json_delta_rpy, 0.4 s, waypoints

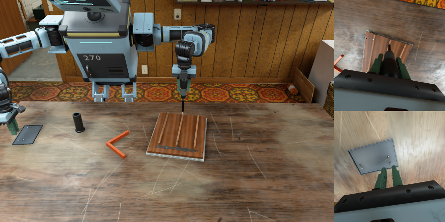R 539 -343 823, 0 2 -100, 100 6 0, 16. L 363 456 952, 1 0 -100, 9 100 0, 36. Base. Camera 1488 387 1587, -83 -1 -56, -1 100 0

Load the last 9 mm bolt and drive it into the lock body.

{"right": {"position": {"x": 1.2, "y": -1.6, "z": -11.5}, "rotation": {"roll": -0.8, "pitch": 0.0, "yaw": 0.2}, "grip": 0.11}, "left": {"position": {"x": 0.0, "y": -0.2, "z": 1.2}, "grip": 0.00}, "base": {"forward": 0.0, "left": 0.2, "turn_left": 0.0}}
